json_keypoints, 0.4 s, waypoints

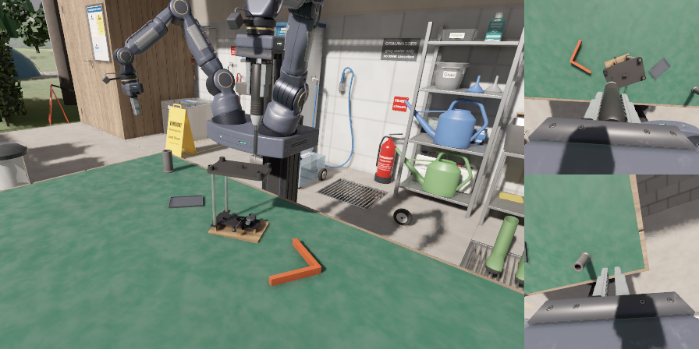R 397 -361 240, -8 10 -99, -21 -97 -8, 11. L 479 408 411, -1 -4 -100, 0 -100 4, 33. Base. Camera 1046 920 501, -70 -61 -37, -66 75 3
{"right": {"points": [406.5, -373.0, 358.8, 400.3, -346.5, 240.9, 393.8, -376.5, 238.5]}, "left": {"points": [480.4, 412.6, 531.1, 479.4, 381.4, 412.3, 479.3, 433.9, 410.2]}, "base": [0.0, 0.0, 0.000]}

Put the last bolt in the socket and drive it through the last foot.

{"right": {"points": [397.4, -418.9, 372.6, 396.3, -403.5, 252.6, 396.2, -434.3, 252.6]}, "left": {"points": [485.2, 424.4, 523.5, 483.8, 414.1, 403.5, 483.7, 434.3, 403.5]}, "base": [0.0, -0.5, 0.000]}
